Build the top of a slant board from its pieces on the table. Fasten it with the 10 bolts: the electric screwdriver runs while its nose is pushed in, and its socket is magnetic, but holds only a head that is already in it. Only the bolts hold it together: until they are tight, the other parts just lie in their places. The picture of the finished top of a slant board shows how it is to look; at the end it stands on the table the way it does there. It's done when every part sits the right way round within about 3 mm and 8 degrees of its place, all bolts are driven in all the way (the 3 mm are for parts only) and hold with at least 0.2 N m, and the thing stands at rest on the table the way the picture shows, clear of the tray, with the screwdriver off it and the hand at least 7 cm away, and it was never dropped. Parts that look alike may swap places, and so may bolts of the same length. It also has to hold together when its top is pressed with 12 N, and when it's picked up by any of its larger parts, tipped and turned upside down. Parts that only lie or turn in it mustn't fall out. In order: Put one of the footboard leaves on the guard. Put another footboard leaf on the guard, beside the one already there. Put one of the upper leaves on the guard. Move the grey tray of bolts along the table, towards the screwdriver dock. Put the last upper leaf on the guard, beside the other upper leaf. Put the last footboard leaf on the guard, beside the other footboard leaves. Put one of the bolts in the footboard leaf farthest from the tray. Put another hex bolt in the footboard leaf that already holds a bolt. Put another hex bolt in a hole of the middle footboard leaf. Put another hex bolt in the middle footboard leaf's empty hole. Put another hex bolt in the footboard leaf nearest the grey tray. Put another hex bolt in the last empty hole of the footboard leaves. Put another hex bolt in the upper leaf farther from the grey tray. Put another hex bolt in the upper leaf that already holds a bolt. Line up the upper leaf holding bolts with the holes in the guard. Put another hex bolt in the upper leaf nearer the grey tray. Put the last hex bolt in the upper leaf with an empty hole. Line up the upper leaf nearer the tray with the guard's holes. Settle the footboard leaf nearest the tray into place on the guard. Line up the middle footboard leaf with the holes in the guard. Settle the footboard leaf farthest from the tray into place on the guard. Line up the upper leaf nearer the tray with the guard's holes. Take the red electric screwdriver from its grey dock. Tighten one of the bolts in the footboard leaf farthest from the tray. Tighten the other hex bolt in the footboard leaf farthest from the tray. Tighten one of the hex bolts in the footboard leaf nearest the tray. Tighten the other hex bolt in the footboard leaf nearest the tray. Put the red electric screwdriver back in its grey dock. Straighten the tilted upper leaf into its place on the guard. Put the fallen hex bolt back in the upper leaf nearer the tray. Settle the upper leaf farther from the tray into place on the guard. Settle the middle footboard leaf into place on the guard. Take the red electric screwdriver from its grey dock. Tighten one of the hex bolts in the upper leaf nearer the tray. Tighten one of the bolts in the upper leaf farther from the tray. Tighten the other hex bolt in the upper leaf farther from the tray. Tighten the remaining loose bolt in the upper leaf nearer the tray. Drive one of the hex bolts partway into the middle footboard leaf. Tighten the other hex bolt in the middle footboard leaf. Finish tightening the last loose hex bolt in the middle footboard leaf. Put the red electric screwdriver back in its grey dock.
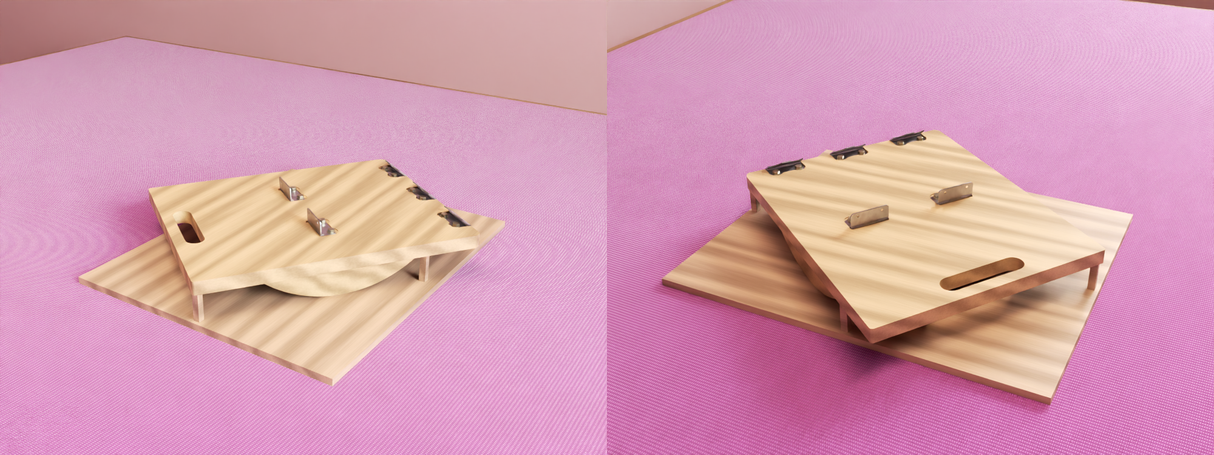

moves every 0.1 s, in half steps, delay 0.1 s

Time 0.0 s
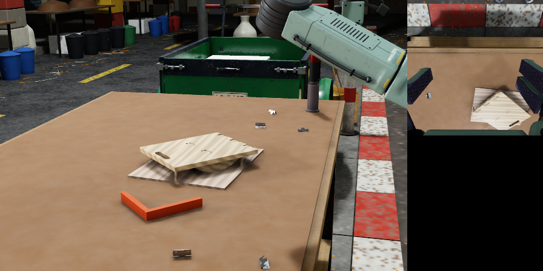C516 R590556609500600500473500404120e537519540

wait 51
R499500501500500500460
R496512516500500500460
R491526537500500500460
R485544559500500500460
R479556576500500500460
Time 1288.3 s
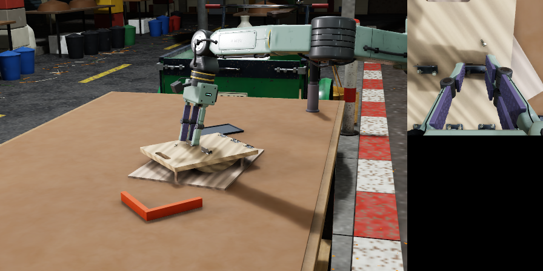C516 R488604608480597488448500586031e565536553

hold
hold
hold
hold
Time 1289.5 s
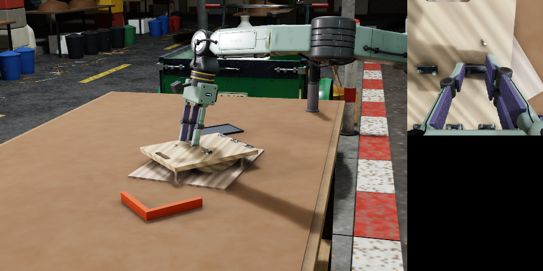C516 R488604608480597488448500586031e565536553

hold
hold
R501504499500500497500
R501502499
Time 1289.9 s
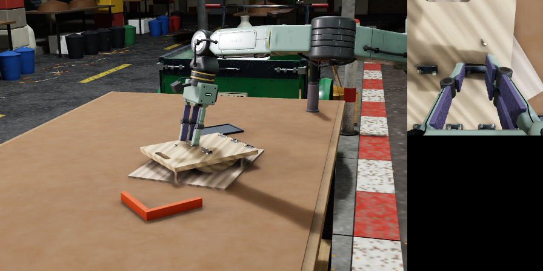C516 R488604608480597488448500586031e565536553

R500502500501500496500
R500500500501500496500
R497498500501500496500
R497500500501502496500
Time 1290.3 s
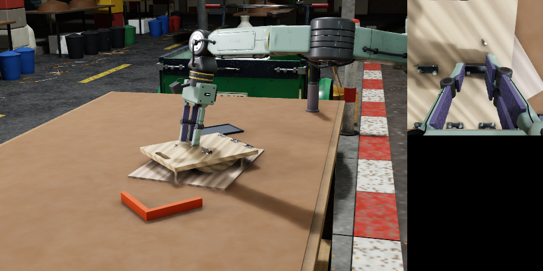C516 R488604608483598489448500585031e565537554

R500500500501500496500
R500500500501500496500
R500500500503500497500
R499502499503500497500
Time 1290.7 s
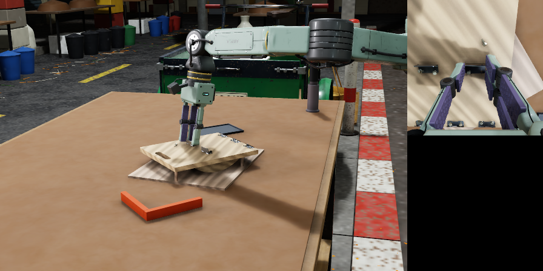C516 R487604608486599490448501586031e564537555

R499502499
hold
hold
hold
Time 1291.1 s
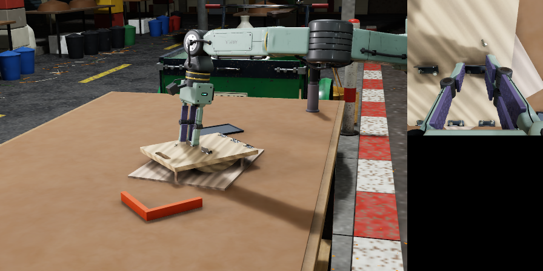C516 R487604607487599491448501586031e564538555

hold
hold
hold
hold
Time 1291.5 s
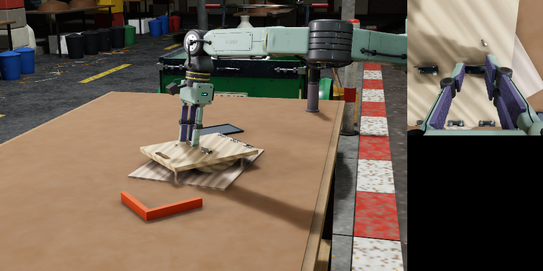C516 R487604607487599491448501586031e564537555

hold
hold
hold
hold
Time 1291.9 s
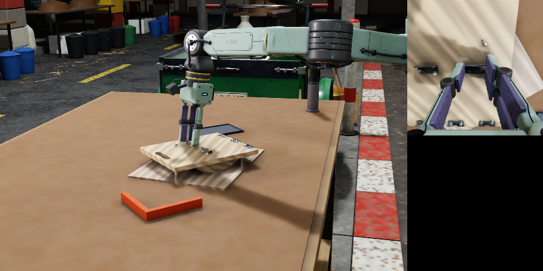C516 R487604607487599491448501586031e564537555

hold
hold
hold
hold
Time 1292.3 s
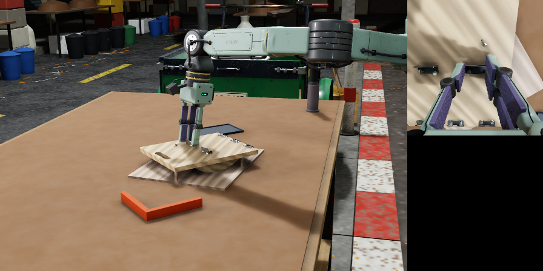C516 R487604607487599491448501586031e564537555

hold
hold
hold
hold
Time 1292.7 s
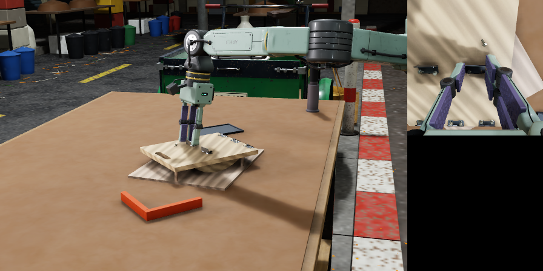C516 R487604607487599491448501586031e564537555

hold
hold
hold
hold
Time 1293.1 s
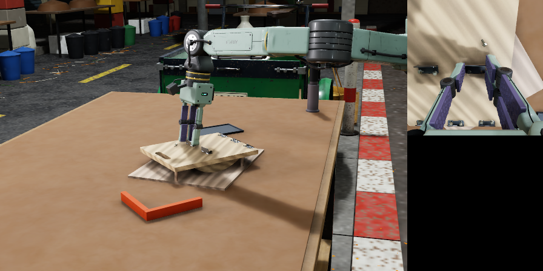C516 R487604607487599491448501586031e564537555

hold
hold
hold
hold
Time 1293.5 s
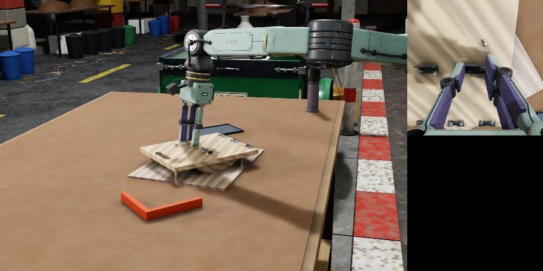C516 R487604607487599491448501586031e564537555

hold
hold
hold
hold
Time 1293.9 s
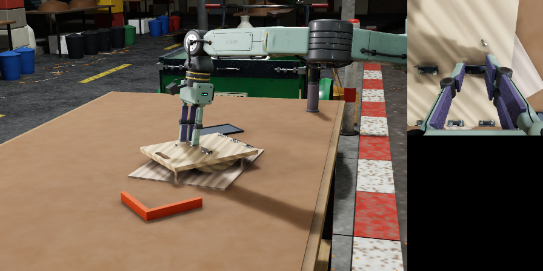C516 R487604607487599491448501586031e564537555

hold
hold
hold
hold
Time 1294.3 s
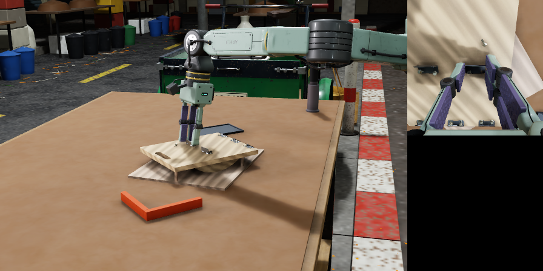C516 R487604607487599491448501586031e564537555

hold
hold
hold
hold
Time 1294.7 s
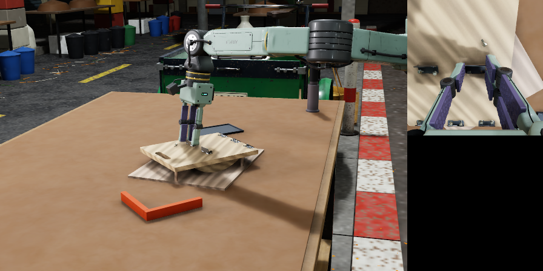C516 R487604607487599491448501586031e564537555

hold
hold
hold
hold
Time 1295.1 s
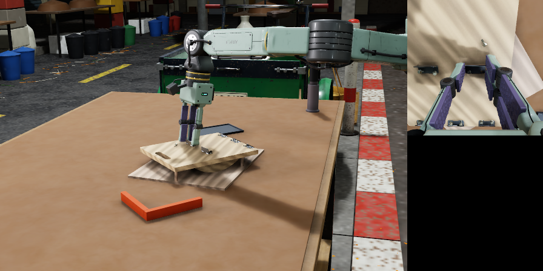C516 R487604607487599491448501586031e564537555

hold
hold
hold
hold
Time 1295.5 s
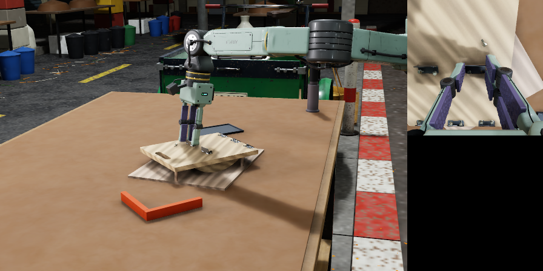C516 R487604607487599491448501586031e564537555

hold
hold
hold
hold
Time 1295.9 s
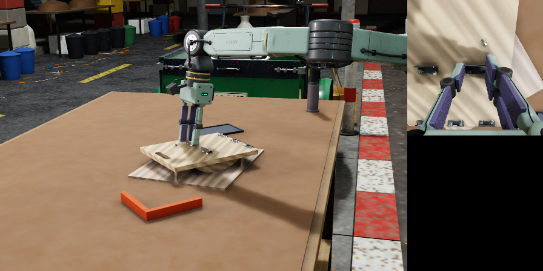C516 R487604607487599491448501586031e564537555

hold
hold
hold
hold
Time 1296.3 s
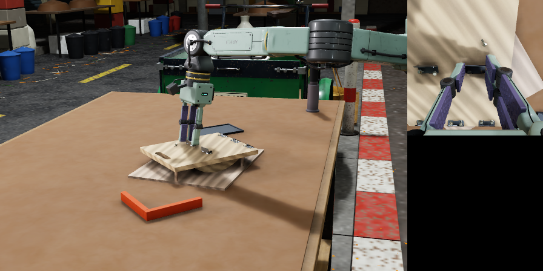C516 R487604607487599491448501586031e564537555

hold
hold
hold
hold
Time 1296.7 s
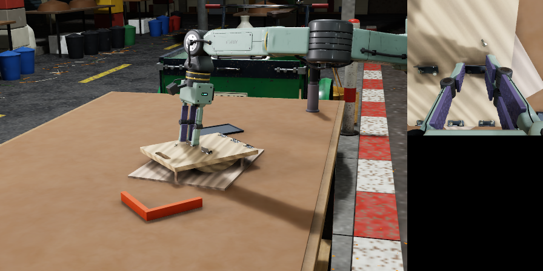C516 R487604607487599491448501586031e564537555

hold
hold
hold
hold
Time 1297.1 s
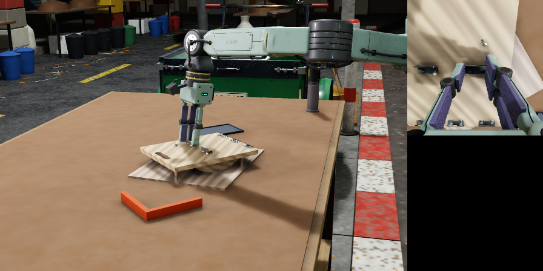C516 R487604607487599491448501586031e564537555

hold
hold
hold
hold
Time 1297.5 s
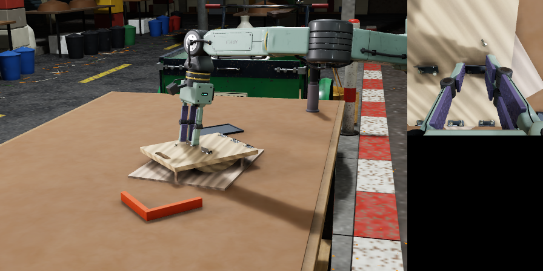C516 R487604607487599491448501586031e564537555

hold
hold
hold
R500502500503500500500
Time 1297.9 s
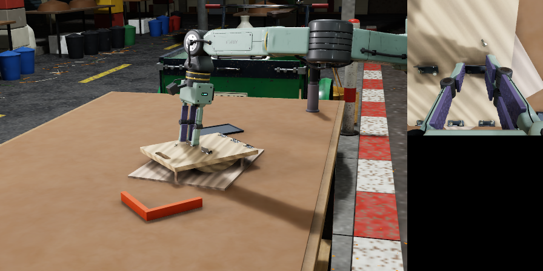C516 R487604607487599491448501586031e564537555

hold
hold
R500502500501500501500
hold
